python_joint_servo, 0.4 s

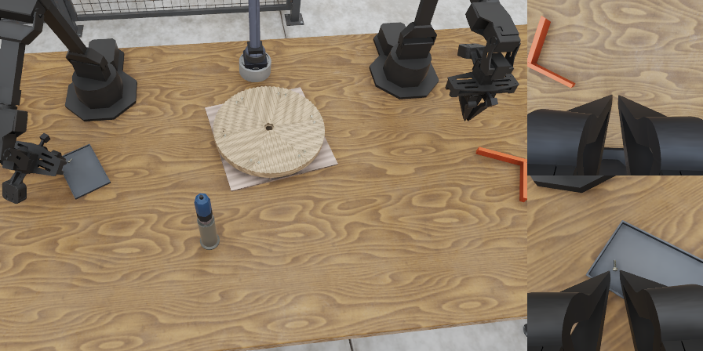R joints -20 17 112 5 83 7, 323 -546 798, -46 26 -85, 49 87 0, 10. L joints 0 -7 103 0 78 0, 400 469 957, 10 0 -100, -1 -100 -1, 6. Camera 1031 -111 1744, -54 8 -84, 11 99 2
right.servo_j([-0.346, 0.296, 1.946, 0.090, 1.450, 0.131])
right.gripper.move(0.010)
left.servo_j([0.007, -0.123, 1.805, -0.006, 1.363, -0.004])
left.gripper.move(0.006)

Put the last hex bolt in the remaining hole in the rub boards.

right.servo_j([-0.346, 0.287, 2.005, 0.101, 1.402, 0.128])
